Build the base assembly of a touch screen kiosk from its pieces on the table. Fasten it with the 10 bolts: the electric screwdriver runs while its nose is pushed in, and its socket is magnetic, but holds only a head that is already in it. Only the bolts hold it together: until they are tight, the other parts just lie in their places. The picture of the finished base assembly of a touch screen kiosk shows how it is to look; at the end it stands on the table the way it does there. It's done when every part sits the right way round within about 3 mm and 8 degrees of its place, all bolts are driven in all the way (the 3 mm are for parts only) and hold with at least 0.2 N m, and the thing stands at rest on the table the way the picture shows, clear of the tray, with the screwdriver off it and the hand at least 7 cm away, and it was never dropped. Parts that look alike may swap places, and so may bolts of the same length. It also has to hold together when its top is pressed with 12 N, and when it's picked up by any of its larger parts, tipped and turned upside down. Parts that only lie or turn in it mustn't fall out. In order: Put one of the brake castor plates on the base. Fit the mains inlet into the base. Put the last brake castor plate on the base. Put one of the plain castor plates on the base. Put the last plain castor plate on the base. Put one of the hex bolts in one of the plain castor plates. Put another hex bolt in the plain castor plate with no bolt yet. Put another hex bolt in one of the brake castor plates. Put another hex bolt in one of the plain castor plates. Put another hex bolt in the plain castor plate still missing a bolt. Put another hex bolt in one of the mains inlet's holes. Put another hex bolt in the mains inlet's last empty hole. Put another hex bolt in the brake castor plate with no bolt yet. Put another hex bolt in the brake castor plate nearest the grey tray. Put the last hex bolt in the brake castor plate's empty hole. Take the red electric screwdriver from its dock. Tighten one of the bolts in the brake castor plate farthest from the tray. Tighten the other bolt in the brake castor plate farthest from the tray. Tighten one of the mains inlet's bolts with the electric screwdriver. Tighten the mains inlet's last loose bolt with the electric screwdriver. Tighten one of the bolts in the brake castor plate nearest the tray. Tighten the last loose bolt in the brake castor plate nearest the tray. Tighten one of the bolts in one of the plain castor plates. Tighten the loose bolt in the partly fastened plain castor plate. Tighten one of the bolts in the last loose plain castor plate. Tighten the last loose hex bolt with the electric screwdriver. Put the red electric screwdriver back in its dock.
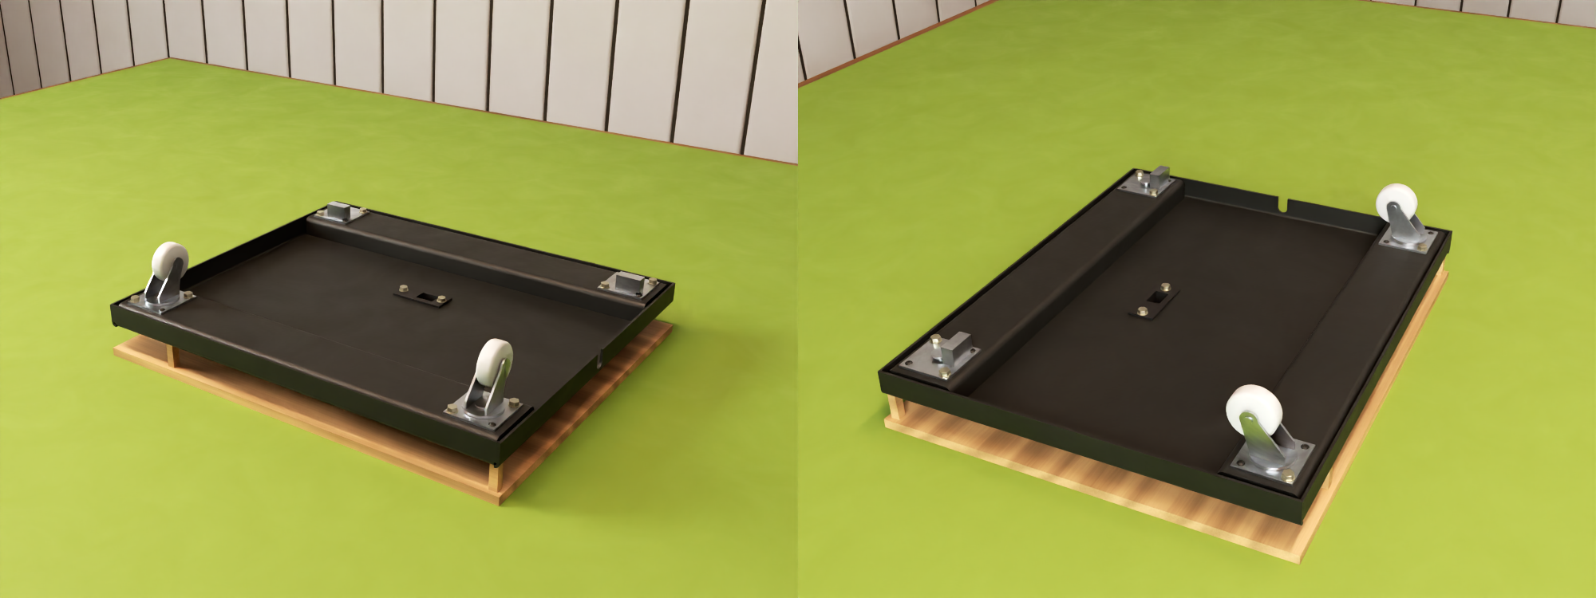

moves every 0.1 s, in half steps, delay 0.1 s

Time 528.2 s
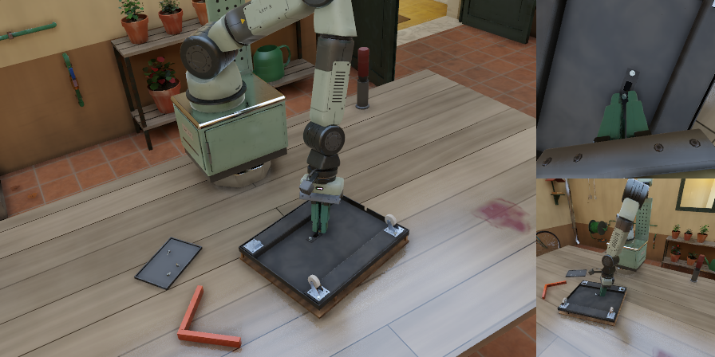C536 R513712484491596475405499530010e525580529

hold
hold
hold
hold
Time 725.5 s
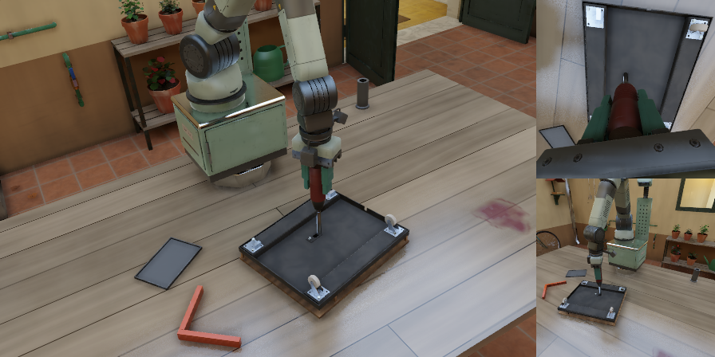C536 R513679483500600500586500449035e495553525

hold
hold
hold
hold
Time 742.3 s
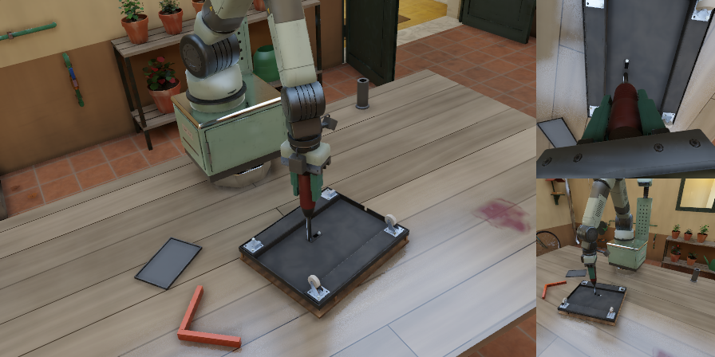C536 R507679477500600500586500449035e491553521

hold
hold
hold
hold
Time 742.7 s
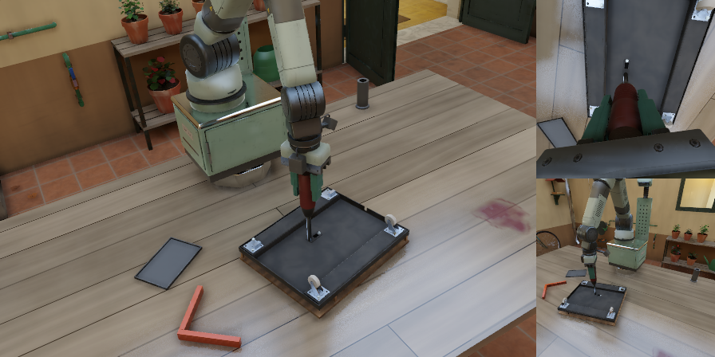C536 R507679477500600500586500449035e491553521

hold
hold
hold
hold
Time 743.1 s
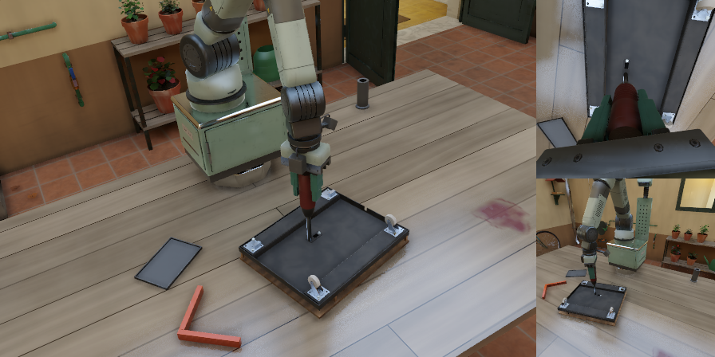C536 R507679477500600500586500449035e491553521

hold
hold
hold
hold
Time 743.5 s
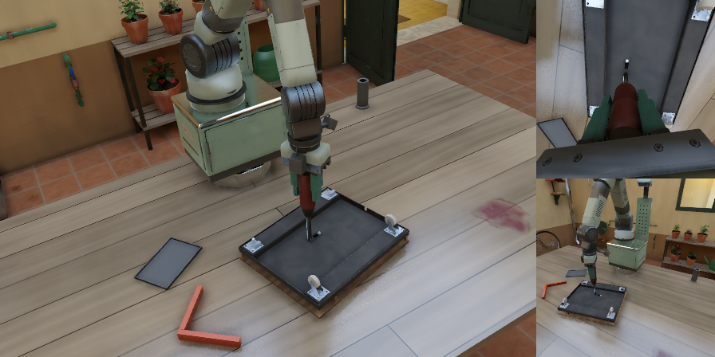C536 R507679477500600500586500449035e491553521

hold
hold
hold
hold
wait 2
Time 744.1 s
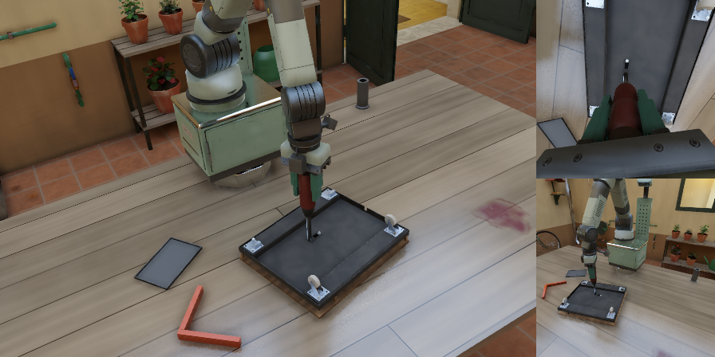C536 R507679477500600500586500449035e491553521

hold
hold
hold
hold
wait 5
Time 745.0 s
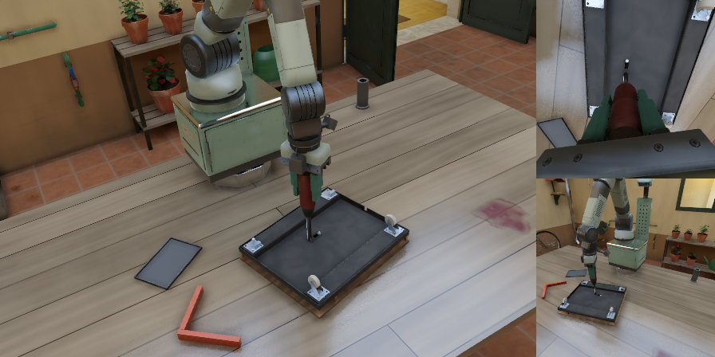C536 R507679477500600500586500449035e491553521

hold
hold
hold
hold
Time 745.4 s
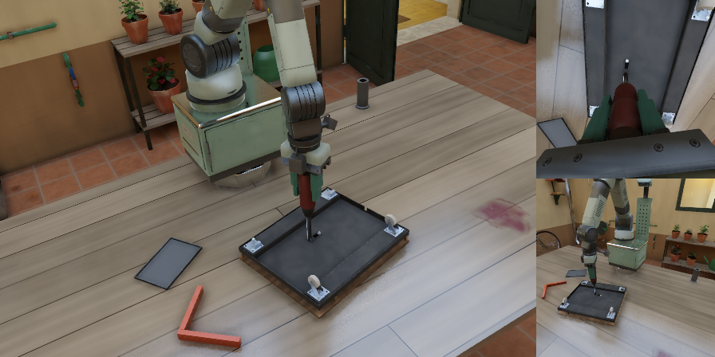C536 R507679477500600500586500449035e491553521

hold
R499506502
R499496502
R499482502
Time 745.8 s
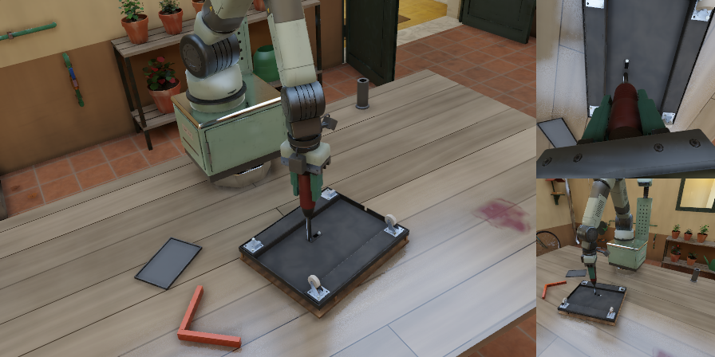C536 R507678477500600500586500449035e491553521

R490464500
R476446499
R446446498
R416454498
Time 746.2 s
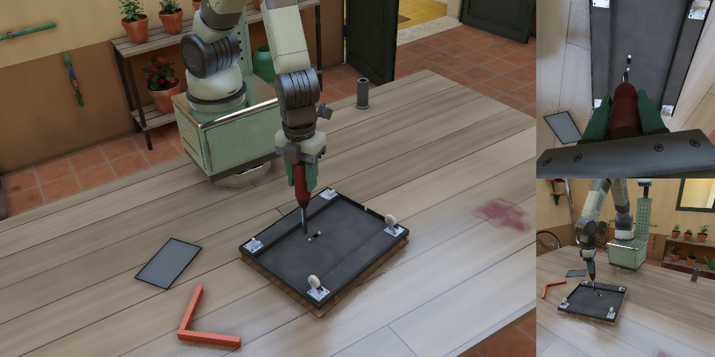C536 R501669477500600500586500449035e485547526

R403466498
R398474497500500500500
R407490496
R419502493
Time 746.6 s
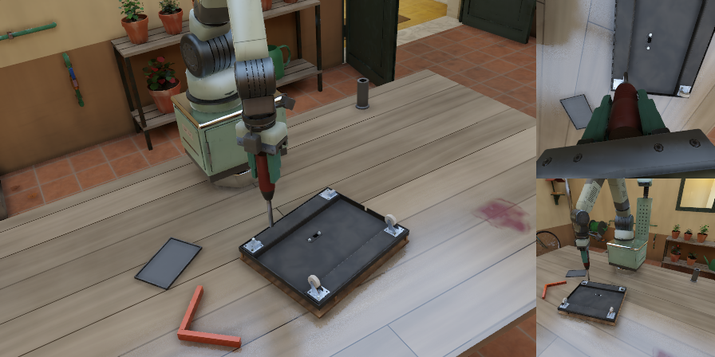C536 R480664476500600500586500449035e474543528

R448512492
R475518496
R493514499
hold
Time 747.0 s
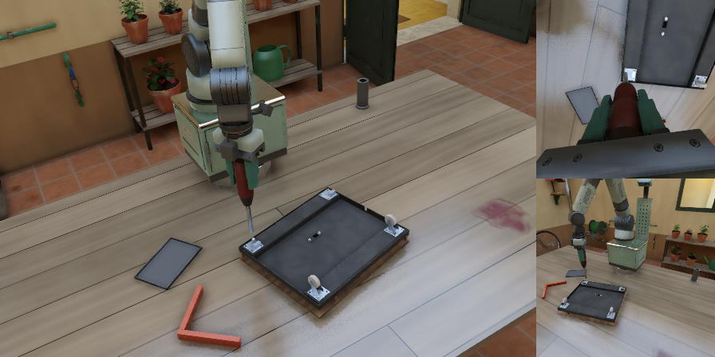C536 R473668476500600500586500449035e471544524

hold
R500498500
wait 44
R500500500
R502506501
R503514502
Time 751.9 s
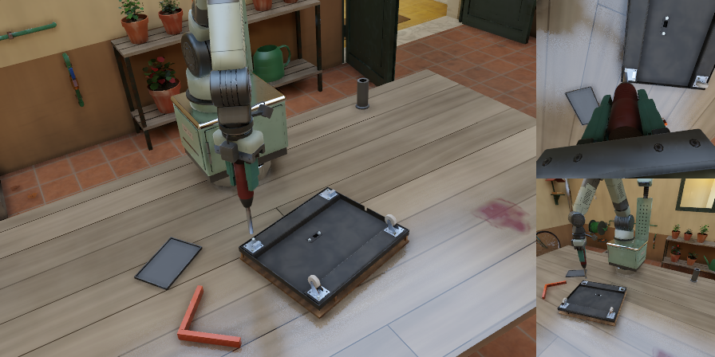C536 R473668476500600500586500449035e472544524

R504516501
R504516501
R503512500
R500506500
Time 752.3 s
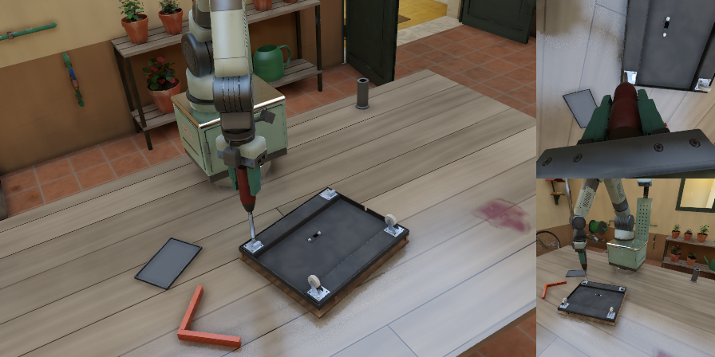C536 R474672476500600500586500449035e473546521

hold
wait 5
R500500500
R500504500
R500508500
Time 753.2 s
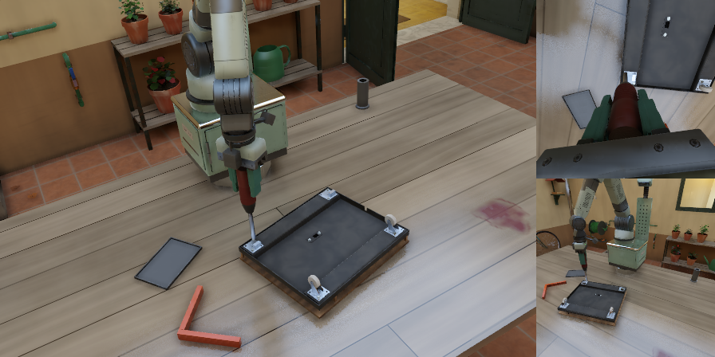C536 R474673476500600500586500449035e473546521

R500510500
R500510500
hold
hold
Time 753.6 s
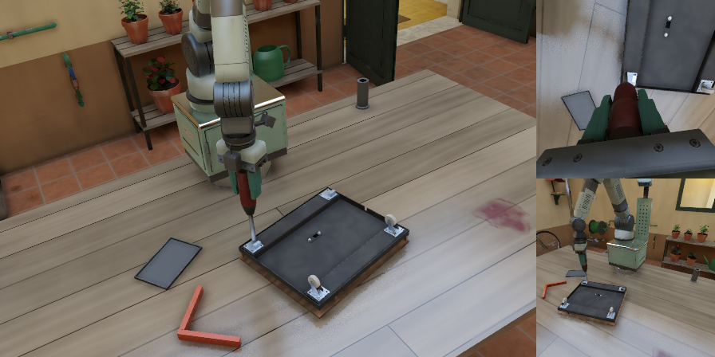C536 R474674476500600500586500449035e473547519

R500506500
hold
R500506500
R500506500
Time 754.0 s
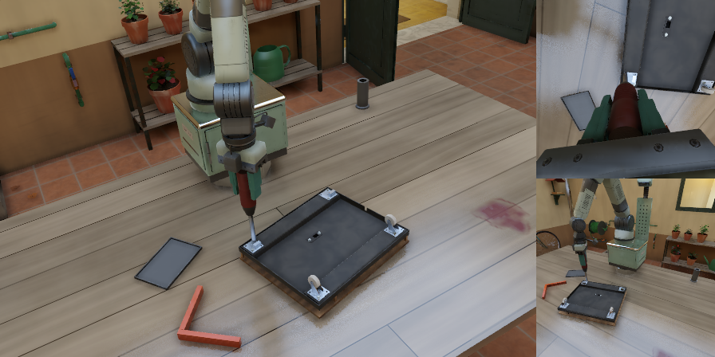C536 R474674476500600500586500449035e473547519

hold
R500506500
R500508500
hold
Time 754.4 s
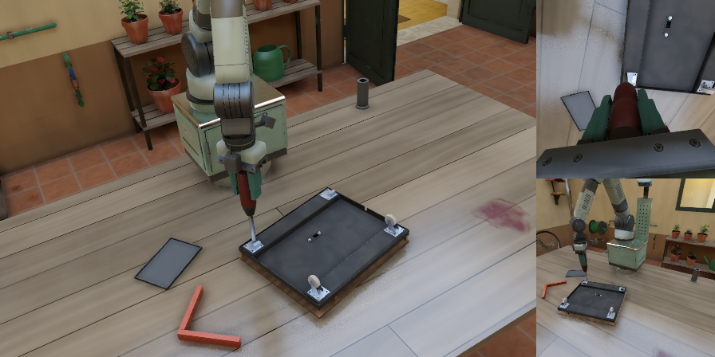C536 R474674476500600500586500449035e473547519

hold
hold
R500506500
hold
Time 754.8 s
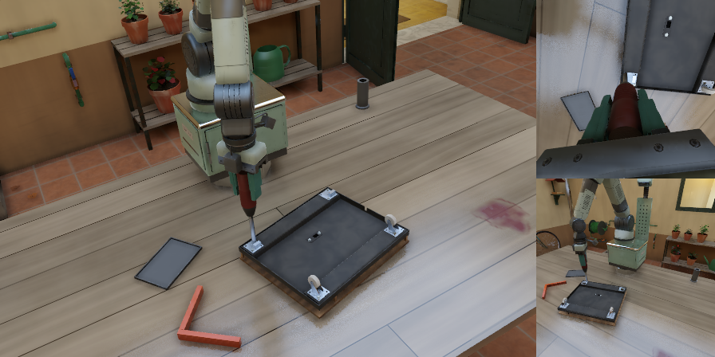C536 R474675476500600500586500449035e473547519

hold
R500508500
hold
hold
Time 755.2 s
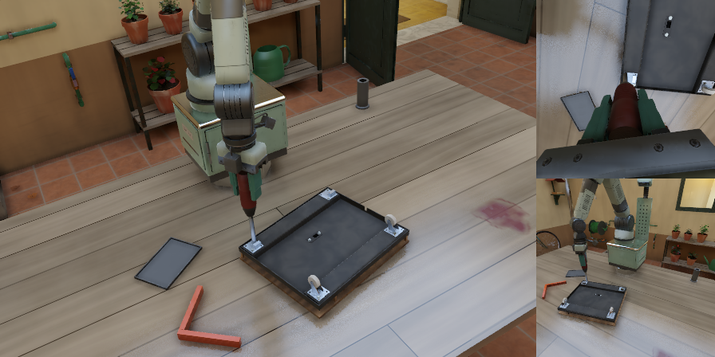C536 R474675476500600500586500449035e473547519

hold
hold
hold
hold
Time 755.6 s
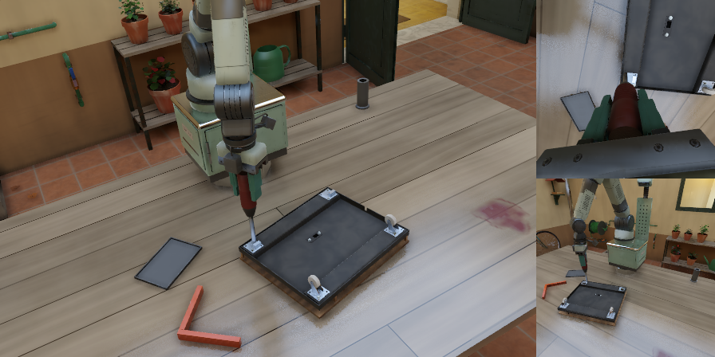C536 R474675476500600500586500449035e473547519

R500508500
hold
hold
hold
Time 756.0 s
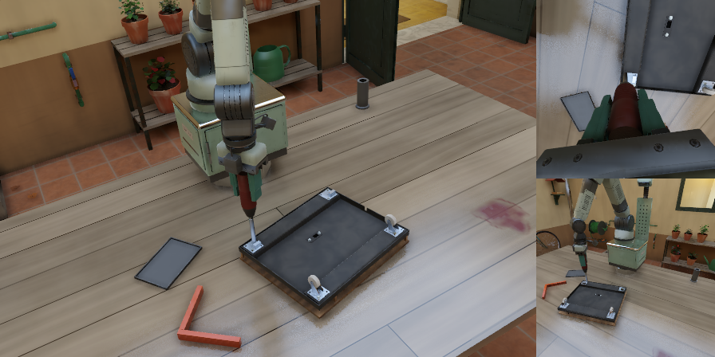C536 R474675476500600500586500449035e473547518

hold
hold
hold
R500508500
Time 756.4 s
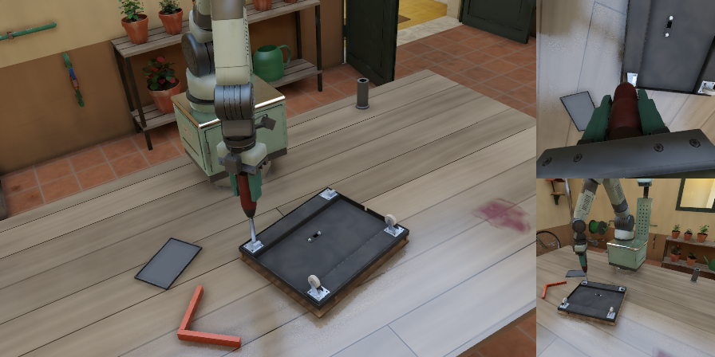C536 R474675476500600500586500450035e473547518

hold
hold
hold
hold
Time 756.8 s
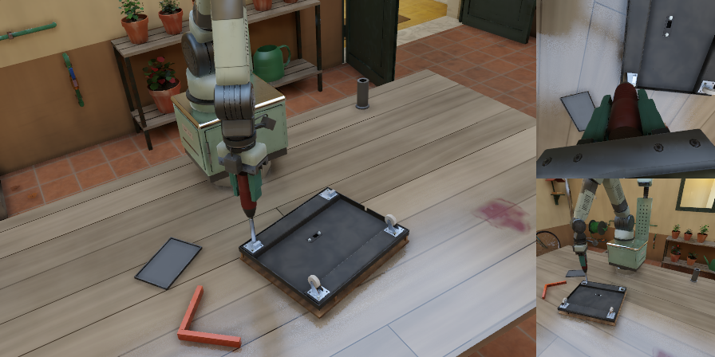C536 R474675476500600500586500449035e473547518

hold
hold
hold
hold
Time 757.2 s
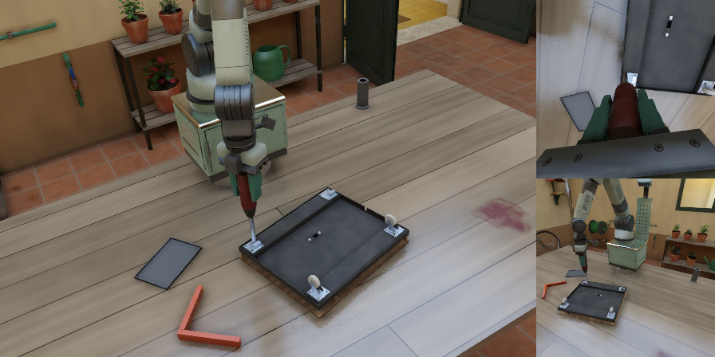C536 R474675476500600500586500449035e474547518

hold
hold
hold
hold
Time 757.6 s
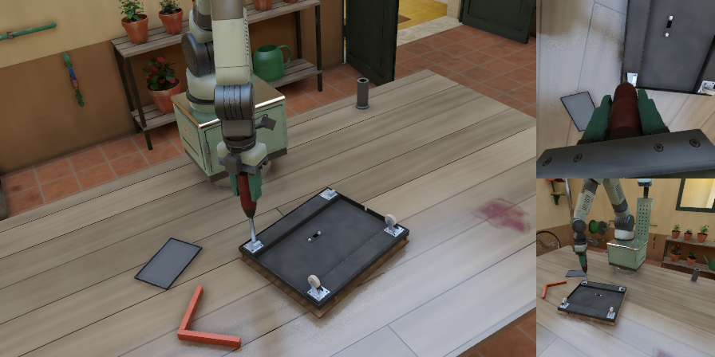C536 R474675476500600500586500449035e474547518

hold
hold
hold
hold
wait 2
